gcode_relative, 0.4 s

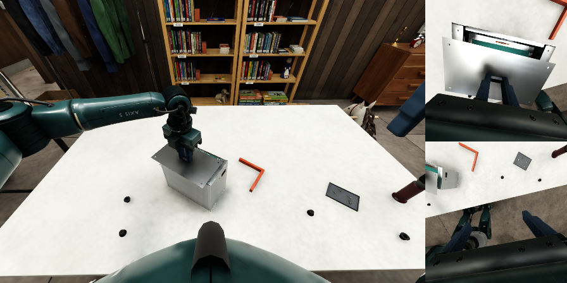R 281 -309 510, 0 0 -100, 0 -100 0, 110. L 480 86 228, 0 0 -100, -55 -84 0, 23. Base. Camera 112 -1 642, 73 -1 -69, -1 -100 0

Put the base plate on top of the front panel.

T2 G91 G1 X2.6 Y-4.9 Z-7.7 A0.1 B0.3 C0.6 S0.0
